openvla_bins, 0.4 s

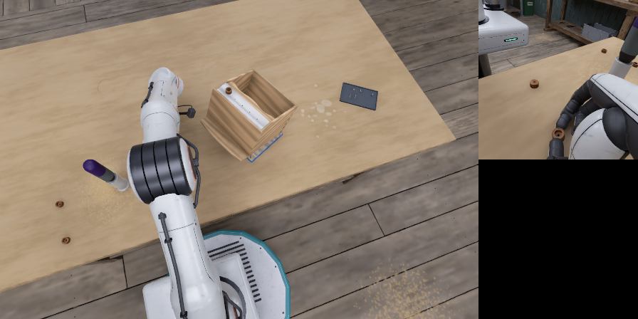R -223 26 879, 29 59 76, -67 69 -28, 6, tips 24 46 154, 25 85 157, 9 62 97, -14 58 86, -30 57 78. Base. Camera 838, 3 -35 -94

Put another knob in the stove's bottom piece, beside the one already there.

128 130 130 120 138 123 14 128 125 129 128 130 129 128 128 128 128 128 128 128 128 128 128 128 128
